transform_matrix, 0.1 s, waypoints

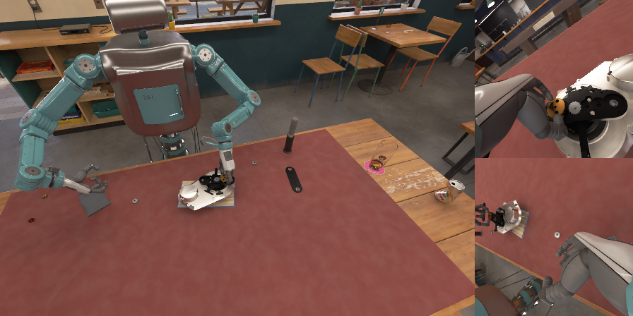R 399 -271 157, -65 74 -17, 46 20 -87, 32, tips 15 14 109, 15 80 110, 6 43 74. L 498 213 79, 2 -14 -99, -98 -18 1, 22, tips 17 -22 107, 17 -73 108, 6 -45 63. Base. Camera 1122 76 850, -67 21 -71, 29 96 1
right matrix: 0.609 0.456 -0.648 0.399 0.641 0.197 0.741 -0.271 0.466 -0.868 -0.172 0.157; gripper: 0.032; thumb: 0.015 0.014 0.109; index: 0.015 0.080 0.110; middle: 0.006 0.043 0.074
left matrix: 0.182 -0.983 0.020 0.498 -0.972 -0.183 -0.145 0.213 0.146 0.007 -0.989 0.079; gripper: 0.022; thumb: 0.017 -0.022 0.107; index: 0.017 -0.073 0.108; middle: 0.006 -0.045 0.063
base: 0.000 0.000 0.000

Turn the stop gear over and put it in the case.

right matrix: 0.613 0.451 -0.649 0.399 0.638 0.201 0.743 -0.270 0.466 -0.869 -0.165 0.157; gripper: 0.033; middle: 0.006 0.044 0.074
left matrix: 0.182 -0.983 0.020 0.499 -0.972 -0.183 -0.145 0.213 0.146 0.007 -0.989 0.080; gripper: 0.007; thumb: 0.017 -0.029 0.104; index: 0.017 -0.067 0.106
base: 0.000 0.001 0.000
